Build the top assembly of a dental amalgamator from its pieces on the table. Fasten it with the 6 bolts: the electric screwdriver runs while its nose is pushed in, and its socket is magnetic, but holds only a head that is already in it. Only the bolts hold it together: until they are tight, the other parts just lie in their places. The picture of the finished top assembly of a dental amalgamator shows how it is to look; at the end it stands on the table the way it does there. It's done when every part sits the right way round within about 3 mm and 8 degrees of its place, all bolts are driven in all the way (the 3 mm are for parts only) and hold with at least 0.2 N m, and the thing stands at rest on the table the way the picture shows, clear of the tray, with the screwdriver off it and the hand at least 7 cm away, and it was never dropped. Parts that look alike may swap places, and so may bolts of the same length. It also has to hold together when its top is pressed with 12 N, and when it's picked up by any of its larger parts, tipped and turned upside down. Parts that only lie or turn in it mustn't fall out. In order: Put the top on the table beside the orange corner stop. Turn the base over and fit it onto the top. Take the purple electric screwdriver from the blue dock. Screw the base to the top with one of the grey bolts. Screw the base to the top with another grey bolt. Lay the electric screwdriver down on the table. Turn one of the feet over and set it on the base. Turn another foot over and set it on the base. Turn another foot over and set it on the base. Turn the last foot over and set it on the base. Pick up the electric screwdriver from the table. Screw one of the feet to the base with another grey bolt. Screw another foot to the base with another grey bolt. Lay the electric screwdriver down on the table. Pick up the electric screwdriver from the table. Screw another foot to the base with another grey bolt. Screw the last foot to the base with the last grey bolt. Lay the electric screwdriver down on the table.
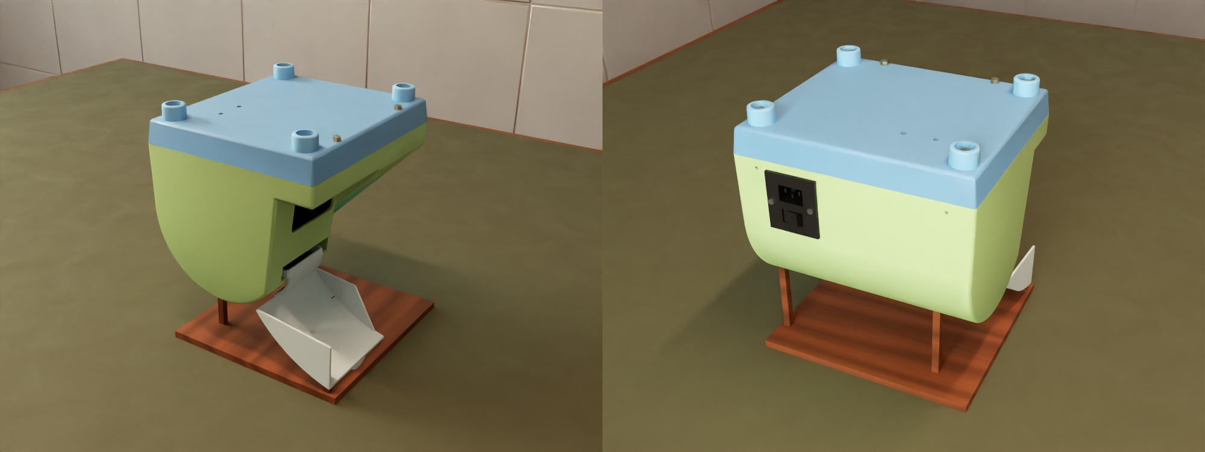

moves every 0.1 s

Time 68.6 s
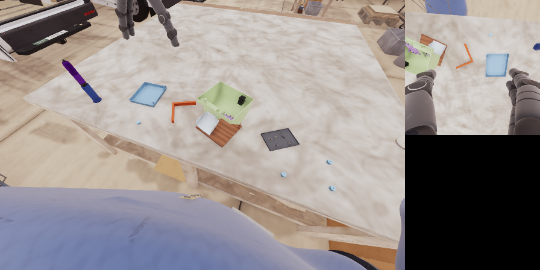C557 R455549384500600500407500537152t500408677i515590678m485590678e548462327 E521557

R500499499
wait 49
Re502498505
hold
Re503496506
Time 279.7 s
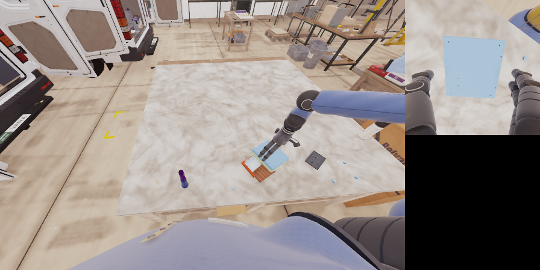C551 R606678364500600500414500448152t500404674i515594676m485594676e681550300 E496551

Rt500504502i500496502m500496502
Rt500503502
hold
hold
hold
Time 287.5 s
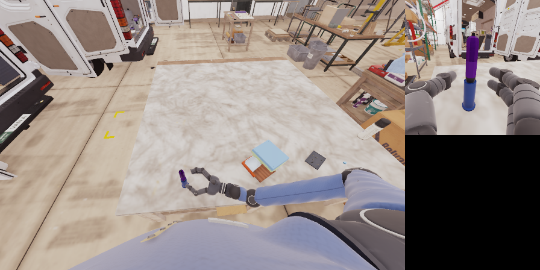C551 R480702329405506531531499595070t500453677i515546678m485545678e652635298 E496551

R494500501
R497499500
hold
hold
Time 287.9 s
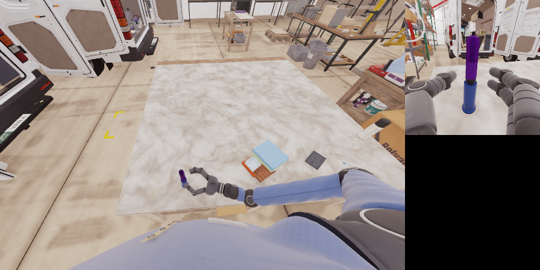C551 R478702329405506532532500595070t500453677i515546678m485545678e651636299 E496551

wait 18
Rt500503500i500497500m500498500
R498499499t500505500i500490500m500495500
R496499499t500505500i500495500
R494499500t500505500i500495500m500495500
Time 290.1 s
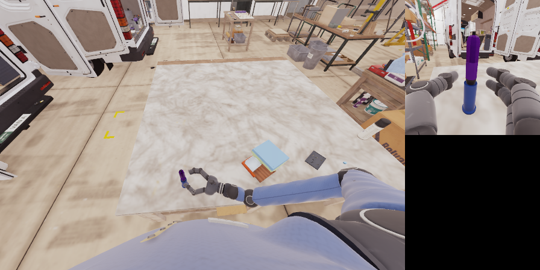C551 R477702329405506532532500595060t500458677i515539678m485541678e650636299 E496551

R492499500t500505500i500495500m500493500
R489498501500499500500t500505500m500495500
R487498501t500505500i500495500m500495500e493502508
R487499502t500505500i500496500m500495500
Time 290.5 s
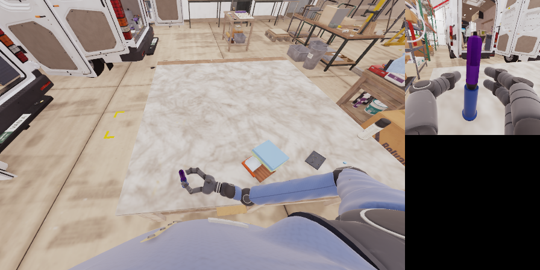C551 R474701330405506531531500595050t500463677i515535678m485536678e648638301 E496551

R488500502t500506499i500496499
R489499502t500515496i500488497m500489498
R490499501t500501500i500499500m500499500
R493500501
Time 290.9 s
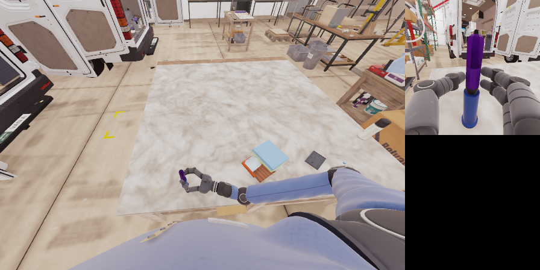C551 R469702331405506531531500595034t500472675i515528677m485529677e644640303 E496551

R495499500
R497499500
hold
R499499499
Rt500503500i500498500m500498500
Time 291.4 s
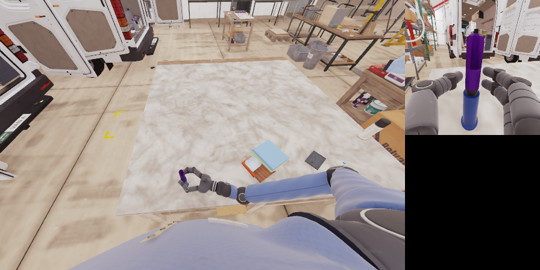C551 R468702331405506531531500595041t500468677i515531678m485531678e644641303 E496551

Rt500505500i500495500m500496500
Rt500505500m500496500
Rt500505500i500495500m500496500
Rt500505500i500495500m500496500
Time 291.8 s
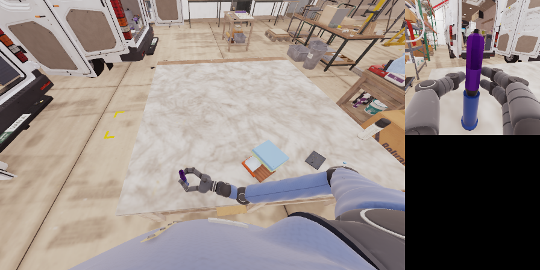C551 R468702331405506531531500595030t500474677i515526678m485527678e644641303 E496551

Rt500505500i500495500m500496500
Rt500500499i500500499m500496500
Rt500501499i500499499m500501500
Rt500511496i500492497m500494498
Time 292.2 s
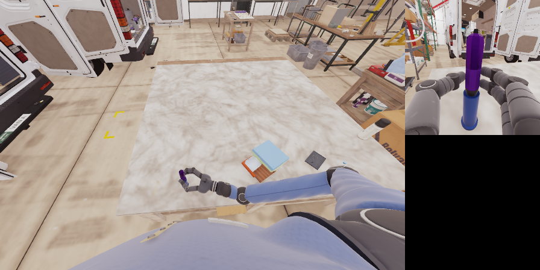C551 R468702331405506531531500595028t500474676i515525678m485525678e644641303 E496551

Rt500522492i500483495m500485495
Rt500531486i500475491m500477491
hold
hold
hold
hold
hold
hold
hold
hold
hold
hold
hold
hold
hold
hold
hold
hold
hold
hold
hold
hold
hold
hold
hold
hold
hold
hold
hold
hold
hold
hold
hold
hold
Rm500478491
Rt500528487
hold
hold
hold
hold
hold
hold
hold
hold
hold
hold
hold
hold
hold
hold
hold
hold
hold
hold
hold
hold
hold
hold
hold
hold
hold
hold
hold
hold
hold
hold
hold
hold
Ri500477492
Rm500477491
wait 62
R500497499
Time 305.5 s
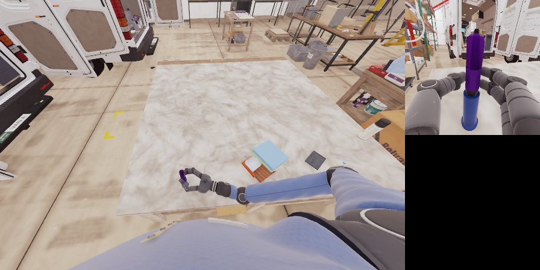C551 R468702331405506531531500595024t500477676i515523678m485523677e644641303 E496551

R500494499
R500487499
R500480499e507489504
R500473499
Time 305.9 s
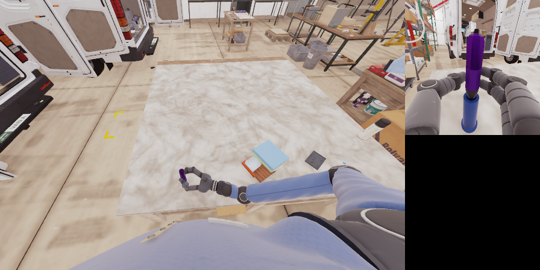C551 R468697331405506531531500595024t500477676i515523678m485523677e645639303 E496551

R500467499
R500464498
R499461498e511483506
R500461498500499500500
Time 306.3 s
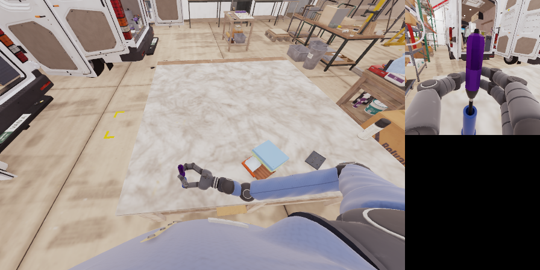C551 R469683331405506531531500595024t500477676i515523678m485523677e649633305 E496551

R501460498499498499500
R507461497498496497500
R513461496497494495500e525459507
R522464495496492494500
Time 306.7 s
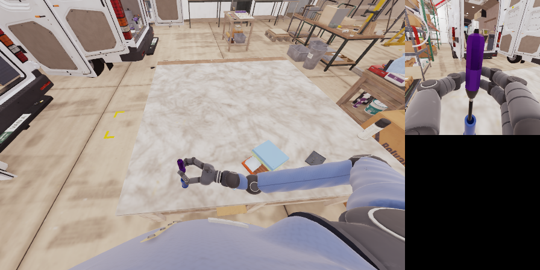C551 R472667330404512526526501596024t500477676i515523678m485523677e657621307 E496551

R530467495495491492500
R537471496495490491500e537435493
R542474497495490491500
R546478499495490491500m500477490
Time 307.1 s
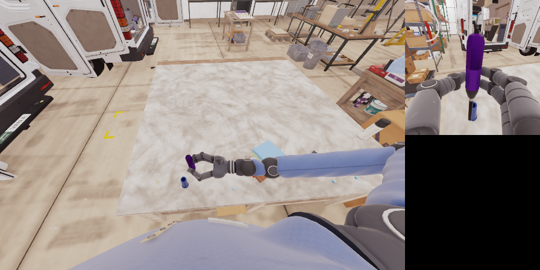C551 R487655328404525513515506599024t500477676i515523678m485523677e671597304 E496551

R548481500495490491500
R550486501496490491500e528447471
R551490502496491491500t500528488
R552492503496491491500m500477491
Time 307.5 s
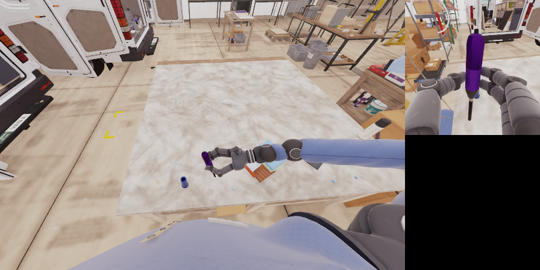C551 R508649328407537499503511599024t500477676i515523678m485523677e682575292 E496551

R551495504497492492500
R552497506497492492500
R552498507497492492500
R553498508498492492500
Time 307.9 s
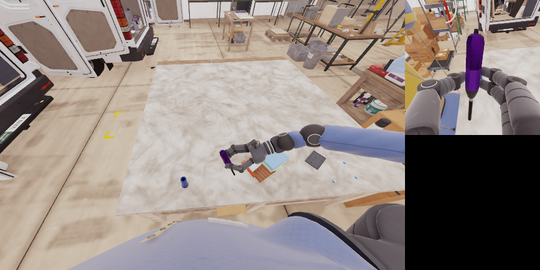C551 R531648330412547488494515599024t500477676i515523678m485523677e688564279 E496551

R553500508498493492500t500528487
R553501508498493492500
R551502508498493493500i500477491
R551504509498493493500e502491494
